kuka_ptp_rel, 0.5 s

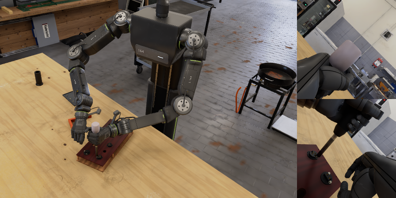R joints 49 36 -82 84 18 -26 50, 579 -95 847, 22 13 -97, 84 48 26, 2, tips 15 28 91, 15 50 92, 6 37 62, -8 34 56, -18 33 50. L joints 32 12 -63 67 -96 -33 -140, 610 -49 962, 50 -86 8, -86 -50 -11, 0, tips 30 -53 87, 17 -30 59, 5 -29 59, -8 -25 55, -18 -25 54. Torso joints 817. Base. Camera 1280 594 1787, -73 -37 -57, -50 86 8

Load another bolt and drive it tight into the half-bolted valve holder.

R: GRIP(2.2)
L: PTP_REL {A1 -0.76, A2 0.60, A3 1.89, A4 3.31, A5 2.77, A6 1.65, A7 -4.39}
